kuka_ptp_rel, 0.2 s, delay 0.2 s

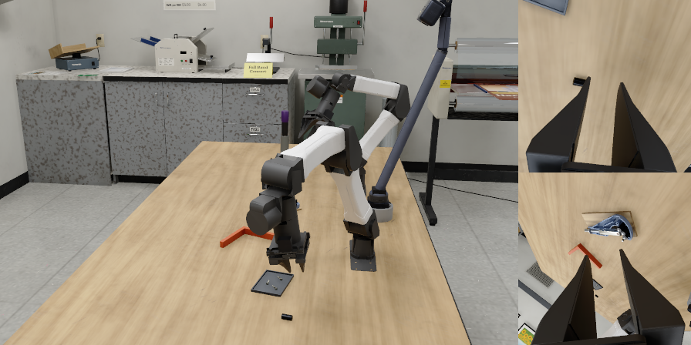R joints 21 -40 118 67 73 -96, 265 -211 213, 40 47 -79, -71 -38 -59, 30. L joints -61 31 69 85 97 27, 228 607 104, -15 -1 -99, -99 5 15, 28. Camera 153 1757 693, 13 -95 -30, -99 -14 0

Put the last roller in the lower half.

L: PTP_REL {A1 2.13, A2 1.01, A3 0.98, A4 -1.27, A5 6.87, A6 14.40}
